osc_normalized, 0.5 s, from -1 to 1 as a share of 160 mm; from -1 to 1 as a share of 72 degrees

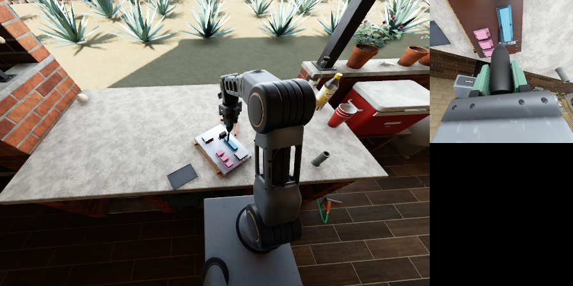R 507 49 254, -15 -9 -99, 53 -85 0, 37. Base. Head -4 54. Camera 13 161 764, 59 -4 -81, -7 -100 0

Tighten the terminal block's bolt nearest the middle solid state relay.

[-0.034, -0.027, -0.165, 0.000, 0.000, 0.000, 1.00, 0.000, 0.000, 0.000, 0.000, 0.000]
